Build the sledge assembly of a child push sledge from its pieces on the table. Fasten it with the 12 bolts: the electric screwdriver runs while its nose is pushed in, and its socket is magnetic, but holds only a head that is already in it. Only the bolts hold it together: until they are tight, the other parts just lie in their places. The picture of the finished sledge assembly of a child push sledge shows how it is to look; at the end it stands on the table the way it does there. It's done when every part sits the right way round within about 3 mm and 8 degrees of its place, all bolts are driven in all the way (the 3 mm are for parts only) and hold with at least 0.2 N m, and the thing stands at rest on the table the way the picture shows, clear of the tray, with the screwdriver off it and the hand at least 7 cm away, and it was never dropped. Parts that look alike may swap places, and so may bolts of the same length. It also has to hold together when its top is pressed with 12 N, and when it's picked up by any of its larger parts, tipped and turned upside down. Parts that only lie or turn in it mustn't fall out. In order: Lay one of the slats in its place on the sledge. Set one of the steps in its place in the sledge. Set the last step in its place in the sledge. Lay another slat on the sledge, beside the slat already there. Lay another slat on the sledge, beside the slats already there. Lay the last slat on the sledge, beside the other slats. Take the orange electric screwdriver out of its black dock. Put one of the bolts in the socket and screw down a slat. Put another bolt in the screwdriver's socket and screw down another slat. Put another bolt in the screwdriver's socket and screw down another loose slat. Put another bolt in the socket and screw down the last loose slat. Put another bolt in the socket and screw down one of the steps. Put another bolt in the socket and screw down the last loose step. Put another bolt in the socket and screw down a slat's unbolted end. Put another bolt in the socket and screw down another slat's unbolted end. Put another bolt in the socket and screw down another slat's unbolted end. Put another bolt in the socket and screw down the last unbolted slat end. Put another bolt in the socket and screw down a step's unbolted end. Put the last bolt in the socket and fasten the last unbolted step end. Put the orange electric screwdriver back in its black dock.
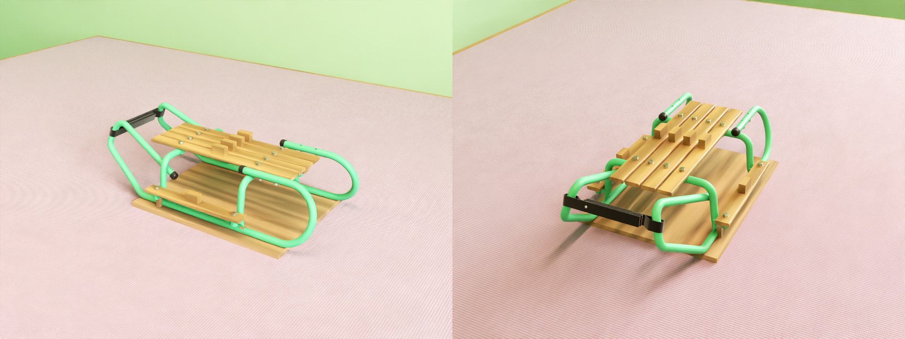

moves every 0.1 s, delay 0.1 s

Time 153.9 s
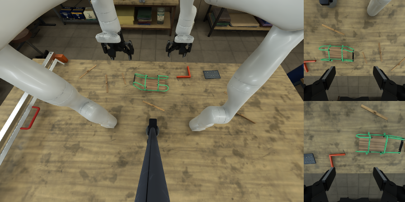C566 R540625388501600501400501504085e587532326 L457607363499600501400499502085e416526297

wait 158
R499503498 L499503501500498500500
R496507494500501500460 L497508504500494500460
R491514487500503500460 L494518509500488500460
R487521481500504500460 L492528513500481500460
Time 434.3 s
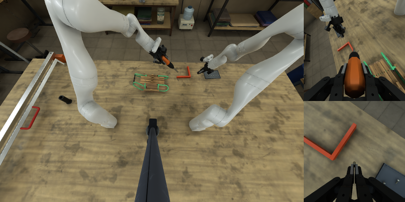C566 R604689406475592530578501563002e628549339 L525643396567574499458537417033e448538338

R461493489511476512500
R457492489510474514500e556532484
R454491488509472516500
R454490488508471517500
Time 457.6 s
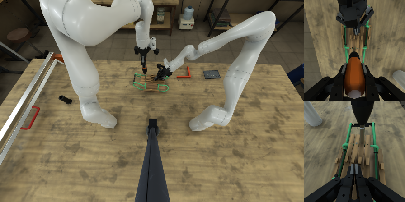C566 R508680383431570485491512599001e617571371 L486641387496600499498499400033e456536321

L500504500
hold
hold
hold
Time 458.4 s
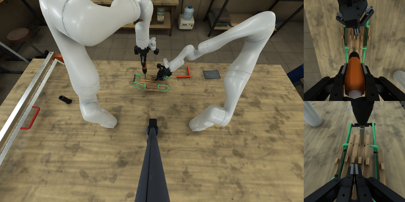C566 R508680383431570485491512599001e617571371 L486641387496600499498499400033e456536321

hold
hold
hold
hold
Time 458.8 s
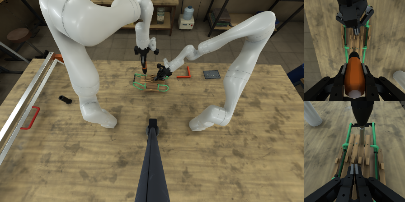C566 R508680383431570485491512599001e617571371 L486641386496600499498499400033e456535321

hold
L500504500
hold
hold
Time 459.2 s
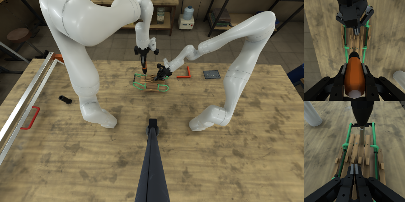C566 R508680383431570485491512599001e617571371 L486641387496600499498499400033e456536321

L499504499
hold
L500504500
hold
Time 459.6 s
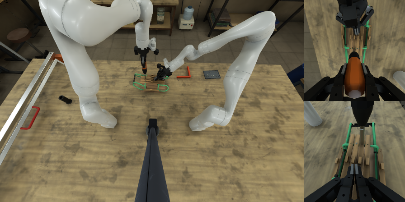C566 R508680383431570485491512599001e617571371 L486642387496600499498499400033e456536321

hold
hold
hold
hold
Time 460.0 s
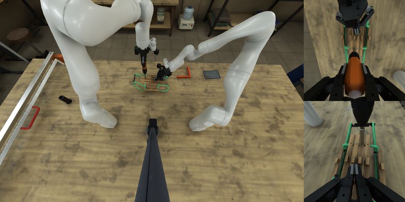C566 R508680383431570485491512599001e617571371 L486642387496600499498499400033e456536322

L499504500
hold
hold
L500504499
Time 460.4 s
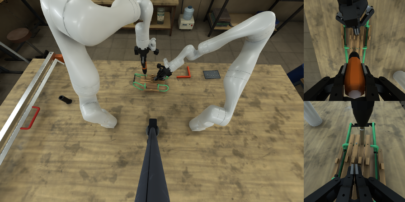C566 R508680383431570485491512599001e617571371 L486642387496600499498499400033e456536322

hold
hold
hold
hold
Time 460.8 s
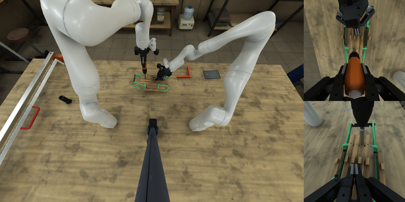C566 R508680383431570485491512599001e617571371 L486642387496600499498499400033e456536321

hold
hold
hold
hold
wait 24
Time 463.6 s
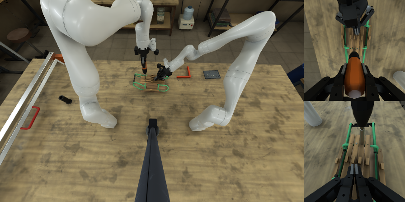C566 R508680383431570485491512599001e617571371 L486642387496600499498499400033e456536321

hold
hold
hold
hold
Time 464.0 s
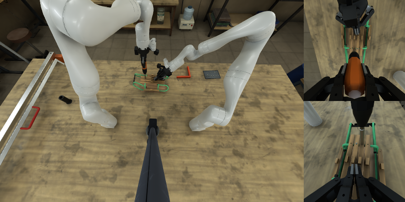C566 R508680383431570485491512599001e617571371 L486642387496600499498499400033e456536321

hold
hold
hold
hold
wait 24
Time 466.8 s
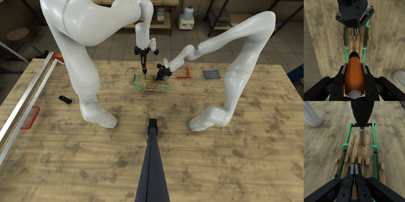C566 R508680383431570485491512599001e617571371 L486642387496600499498499400033e456536321

hold
hold
hold
hold
hold
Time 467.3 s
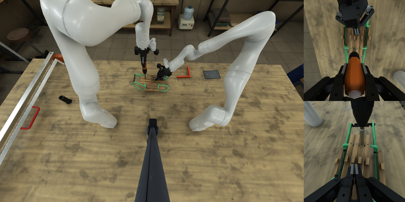C566 R508680383431570485491512599001e617571371 L486642387496600499498499400033e456536321

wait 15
L500503500
hold
L500502500
L500500500
L500498500
L500497499
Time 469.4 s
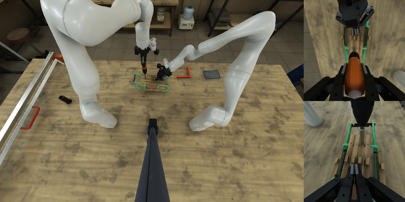C566 R508680383431570485491512599001e617571371 L486641387496600499498499400033e456536321

L500495500
L501492500
R502501500 L501487501
R502496500 L501484501e500499497
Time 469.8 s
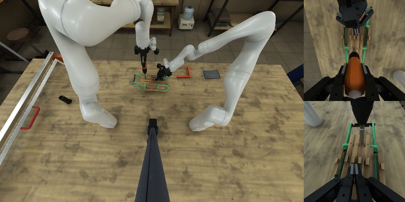C566 R508680383431570485491512599002e617571370 L486639386496600499498499400033e455535321

R504492502500501499500 L500482501
R509488503500503499500 L501482500
R517488504500506497507 L501483500
R528493507500510495500 L503484501501501499500
